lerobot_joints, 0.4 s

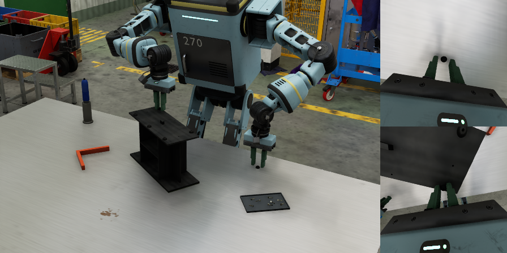R joints 93 5 -79 79 75 -96 71, 487 26 202, 0 0 -100, 0 -100 0, 16. L joints 89 67 -108 100 75 -58 40, 396 408 22, -1 0 -100, 1 -100 0, 28. Torso joints 478. Base. Camera 1991 1031 966, -78 -45 -42, -50 86 1
{"right_j1.pos": 92.9, "right_j2.pos": 5.5, "right_j3.pos": -79.5, "right_j4.pos": 78.7, "right_j5.pos": 74.8, "right_j6.pos": -96.0, "right_j7.pos": 71.2, "right_grip.pos": 15, "left_j1.pos": 88.6, "left_j2.pos": 66.8, "left_j3.pos": -108.4, "left_j4.pos": 100.4, "left_j5.pos": 74.7, "left_j6.pos": -57.5, "left_j7.pos": 39.6, "left_grip.pos": 25, "t1.pos": 478.4, "forward.pos": 0.0, "left.pos": 0.0, "turn_left.pos": 0.0}

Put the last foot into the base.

{"right_j1.pos": 92.9, "right_j2.pos": 5.5, "right_j3.pos": -79.5, "right_j4.pos": 78.7, "right_j5.pos": 74.8, "right_j6.pos": -96.0, "right_j7.pos": 71.2, "right_grip.pos": 12, "left_j1.pos": 88.1, "left_j2.pos": 66.4, "left_j3.pos": -108.5, "left_j4.pos": 99.8, "left_j5.pos": 74.6, "left_j6.pos": -57.0, "left_j7.pos": 39.6, "left_grip.pos": 25, "t1.pos": 478.4, "forward.pos": 0.1, "left.pos": 0.0, "turn_left.pos": 0.0}
